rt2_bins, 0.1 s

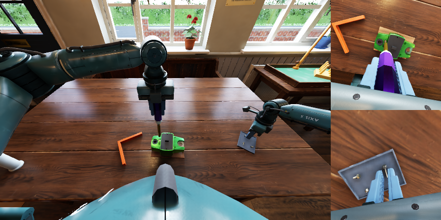R 454 -456 25, 0 0 -100, 71 -70 0, 9. L 413 29 246, 0 -1 -100, 2 -100 1, 28. Base. Head 0 43. Camera 112 0 536, 73 0 -68, 0 -100 0

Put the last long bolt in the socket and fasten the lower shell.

0 128 128 126 128 128 128 232 128 128 128 128 128 128 252 128 128 128 128 128
